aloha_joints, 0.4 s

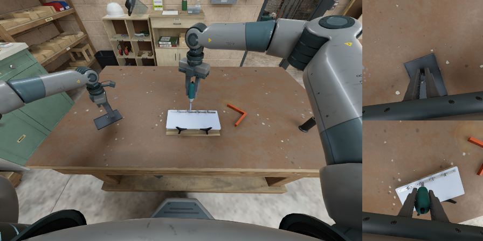R joints 104 18 -102 86 -77 83 -84, 650 -43 181, 0 1 -100, -49 -87 -1, 32. L joints 87 56 -99 85 -91 78 -32, 643 441 27, 0 0 -100, -88 -48 0, 13. Torso joints 626. Base. Camera 133 3 586, 64 1 -77, 2 -100 0
[1.513, 0.969, -1.734, 1.484, -1.587, 1.354, -0.552, 0.10, 1.807, 0.310, -1.775, 1.497, -1.340, 1.447, -1.474, 0.25, 0.626, 0.000, 0.000, 0.000]

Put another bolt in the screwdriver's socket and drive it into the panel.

[1.494, 0.965, -1.735, 1.471, -1.592, 1.337, -0.544, 0.10, 1.798, 0.308, -1.778, 1.496, -1.347, 1.441, -1.473, 0.00, 0.626, 0.000, 0.000, 0.000]
